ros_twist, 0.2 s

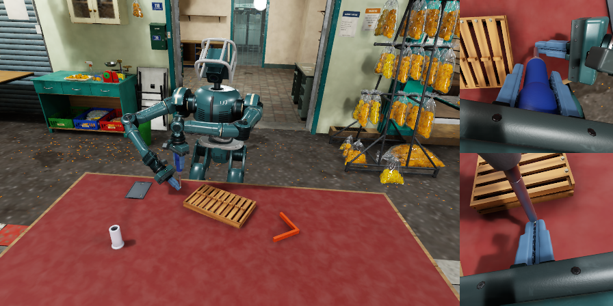R 467 -87 807, 19 79 -58, 97 -24 0, 1. L 469 -74 947, 2 -1 -100, -52 -85 0, 35. Base. Camera 1544 399 1625, -87 -18 -47, -22 98 3

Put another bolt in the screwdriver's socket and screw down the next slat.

right_twist: {linear: {x: -0.001, y: -0.001, z: -0.006}, angular: {x: 0.00, y: 0.00, z: 0.00}}
right_gripper: {position: 0.009}
left_twist: {linear: {x: -0.003, y: -0.004, z: -0.004}, angular: {x: 0.00, y: 0.00, z: 0.00}}
left_gripper: {position: 0.000}
cmd_vel: {linear: {x: 0.000, y: 0.000}, angular: {z: 0.00}}
